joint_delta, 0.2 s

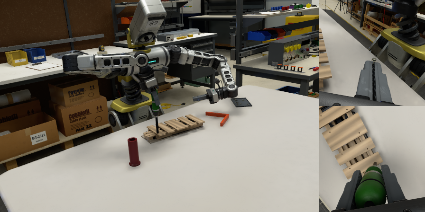R joints 123 60 -111 122 -70 74 -7, 379 -183 959, 11 24 -97, 91 -42 0, 31. L joints 62 60 -88 96 154 -87 69, 287 159 860, -63 -76 -16, -77 64 0, 2. Torso joints 325. Base. Camera 1396 -961 1398, -74 58 -34, 63 77 -7

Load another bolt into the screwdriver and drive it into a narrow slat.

R497501496504491495503490 L501499500499500500501498 B500500500
